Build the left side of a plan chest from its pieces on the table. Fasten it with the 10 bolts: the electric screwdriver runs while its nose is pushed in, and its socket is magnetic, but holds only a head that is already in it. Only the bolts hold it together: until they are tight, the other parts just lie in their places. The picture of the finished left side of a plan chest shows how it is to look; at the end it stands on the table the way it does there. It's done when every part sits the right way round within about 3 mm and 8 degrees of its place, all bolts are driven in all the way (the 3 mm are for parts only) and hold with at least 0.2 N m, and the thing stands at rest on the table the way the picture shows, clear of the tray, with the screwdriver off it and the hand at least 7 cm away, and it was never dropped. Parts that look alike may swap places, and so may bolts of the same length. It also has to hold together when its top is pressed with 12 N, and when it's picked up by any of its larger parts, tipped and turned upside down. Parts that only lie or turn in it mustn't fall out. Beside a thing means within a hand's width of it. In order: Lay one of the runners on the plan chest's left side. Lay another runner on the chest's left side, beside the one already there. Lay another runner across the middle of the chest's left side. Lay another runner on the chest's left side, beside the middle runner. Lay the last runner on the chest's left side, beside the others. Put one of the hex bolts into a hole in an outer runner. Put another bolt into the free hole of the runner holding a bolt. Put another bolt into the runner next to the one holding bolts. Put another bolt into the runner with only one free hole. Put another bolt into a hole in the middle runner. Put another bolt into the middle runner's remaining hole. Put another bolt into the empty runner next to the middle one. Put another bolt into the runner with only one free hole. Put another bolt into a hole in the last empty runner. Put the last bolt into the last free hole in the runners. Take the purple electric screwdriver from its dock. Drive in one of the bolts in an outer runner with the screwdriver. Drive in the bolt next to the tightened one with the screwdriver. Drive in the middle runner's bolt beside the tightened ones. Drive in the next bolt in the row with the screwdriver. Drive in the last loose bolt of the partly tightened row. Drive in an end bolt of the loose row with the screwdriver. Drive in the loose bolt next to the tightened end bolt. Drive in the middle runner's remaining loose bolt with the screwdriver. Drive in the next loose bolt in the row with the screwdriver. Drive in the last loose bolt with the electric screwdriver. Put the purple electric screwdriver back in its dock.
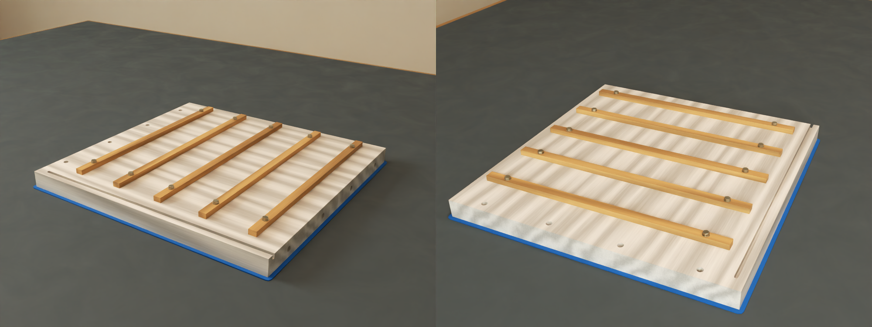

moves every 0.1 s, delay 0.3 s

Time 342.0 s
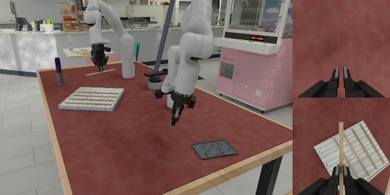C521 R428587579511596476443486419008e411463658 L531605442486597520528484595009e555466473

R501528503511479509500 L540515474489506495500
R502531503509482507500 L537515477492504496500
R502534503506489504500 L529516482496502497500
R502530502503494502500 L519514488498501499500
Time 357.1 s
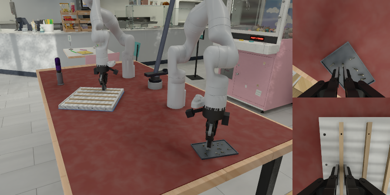C521 R429614580498600499485498401024e411476628 L558616425498600499544502590009e564470469

R500480499 L500506501
R499489500 L500502500
R500495500
hold
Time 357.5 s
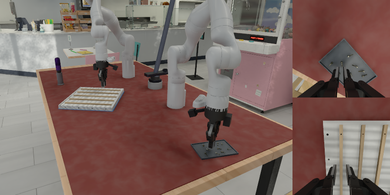C521 R428605580498600498485498401024e412471634 L560618425498600499552502585009e566471469

hold
hold
hold
hold
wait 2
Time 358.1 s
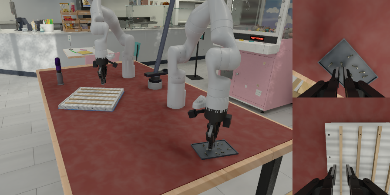C521 R428603580498600499485498401024e412471635 L560618425498600499552502585009e566471469

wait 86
L500501501500497500500
L501502501500493500500
L501503501500492500500
L501505501500492500500
L501506501
L500505501
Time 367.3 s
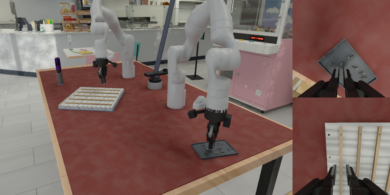C521 R428603580498600499485498401024e412471635 L560618425498600499546502589009e565472468

L499504500
L500503500
L500503500
L500502500500500500491
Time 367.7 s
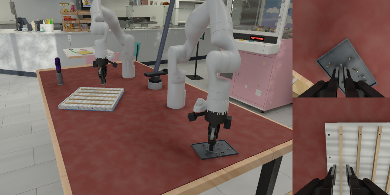C521 R428603580498600499485498401024e412471635 L560620425498600499541502591009e565473467

hold
hold
hold
hold
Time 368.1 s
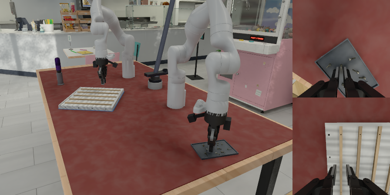C521 R428603580498600499485498401024e412471635 L560621425498600499541502591009e565473466

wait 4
Le506501501
hold
hold
hold
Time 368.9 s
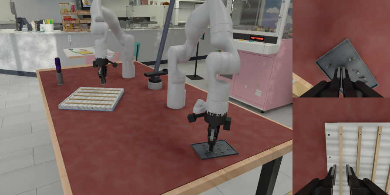C521 R428603580498600499485498401024e412471635 L560621425498600499541502591002e566473466

hold
hold
hold
hold
hold
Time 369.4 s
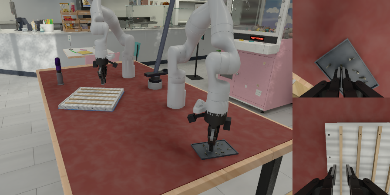C521 R428603580498600499485498401024e412471635 L560621425498600499541502591002e566473467

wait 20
R500500500500500500488
R500500497 L500499500
R501500494 L499496500
R504499487499497500500 L493490502
R507497478497493500500 L485483506
R508494470495487500500 L475482513502503500500
R508493466492481501500 L467485519505507500500
R510493463491477502500 L460489523509511501500
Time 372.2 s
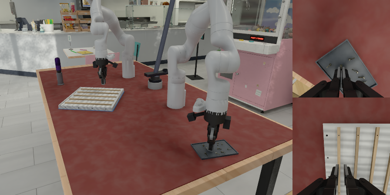C521 R429602576498600497488497401012e412472632 L558619426498600499541502591002e564470469

R512494462490476502500 L458490522511514502500
R513493460489476503500 L458491522513515503500
R512493460489476504500 L457493524513516503500
R513493461489476505500 L457494525513516504500
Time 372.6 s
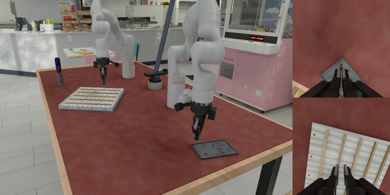C521 R433600562499599488512488402012e411474630 L546613433497600506550496587002e559467471

R512493463490477506500 L457495525513515505500
R513493463490477506500 L457495525513515506500
R513492462489477507500 L456494525513515507500
R513492463489478508500 L457494524512515507500
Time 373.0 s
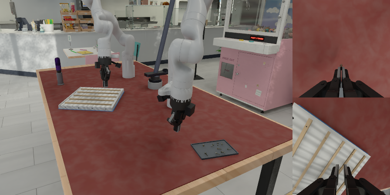C521 R439596544500596472547476415012e411478625 L528609444497597524569485571002e554470467

R514492463489478509500 L459494524512514507500
R513493462489478510500 L459494525513514508500
R512495461488479511500e505510485 L458493525513514509500
R512495461488479512500 L457494525512513510500
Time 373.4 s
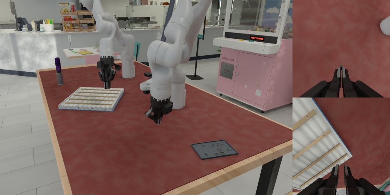C521 R446592527502591459575471440012e411481620 L510606455496591542584481551002e549475460

R513494461489480512500 L457494524512512510500
R513495461489481513500 L457494524512512511500
R513496461489482513500 L457493523512512512500
R512498463492486510500 L458495524512511511500
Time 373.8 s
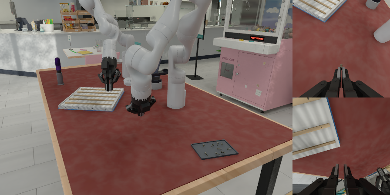C521 R454589509504583444595480476012e414487612 L491602467495580560595486526002e540486449

R509500466495492506500 L459497525511509510500
R505503475 L464499525508507508500
R502504485499500501500 L471501521504503505500
R500503493 L480503515
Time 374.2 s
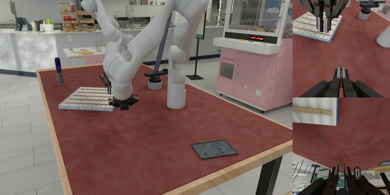C521 R461587493505576436600494501012e419492604 L473599477495567574600499508002e531499441

L490504510
L497503505500500500500
L500501501
R499500500
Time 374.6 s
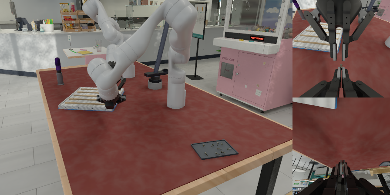C521 R462589488505576435600496503012e421495601 L462600485495563578600504503002e525502440

hold
hold
hold
hold
hold
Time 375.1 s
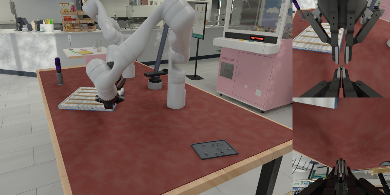C521 R462589488505576435600496502012e421495601 L462600486495563578600504503002e525502440

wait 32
R500501499
R500503498
R500504497
R500504497
R500504497
R500504497
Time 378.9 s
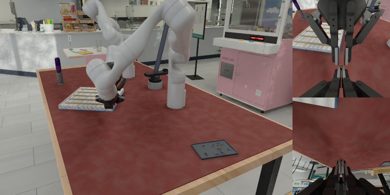C521 R462590487505576435600496502012e421495600 L462600486495563578600504503002e525502440

R500503498
R500501498
R501502499
R501501499500500500488
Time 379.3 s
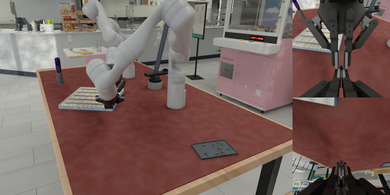C521 R462591486505576435600496502012e421497599 L462600486495563578600504503002e525502440

R500501499
hold
hold
hold
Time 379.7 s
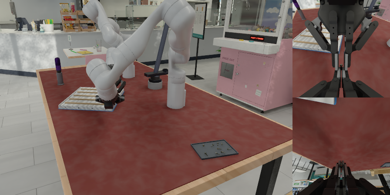C521 R462592485505576435600496502006e421497599 L462600486495563578600504503002e525502440

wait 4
Re519485501
hold
hold
R500500500
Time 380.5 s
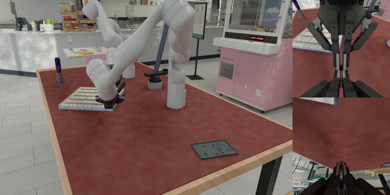C521 R462592485505575435600495503006e424495599 L462600486495563578600504503002e525502440

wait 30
L500500500500500500514
L500500500500500500505
hold
hold
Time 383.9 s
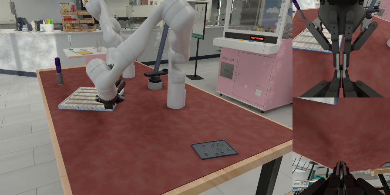C521 R462592485505576435600496502006e426493599 L462600486495563578600504503002e525502440

hold
hold
R499500502 L500499498
R498499505 L499499495
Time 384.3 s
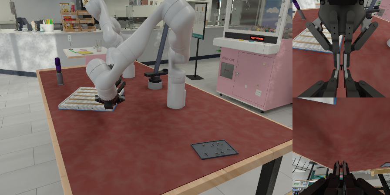C521 R462592485505576435600495502006e426494599 L462600486495563578600504503011e525502440

R496500512501500500500 L504498489500500500503
R493502521504500500500 L514498485500500500503
R491505525507500500500 L522498481499498499503
R490506524511500501500e479508505 L527499481497496496496
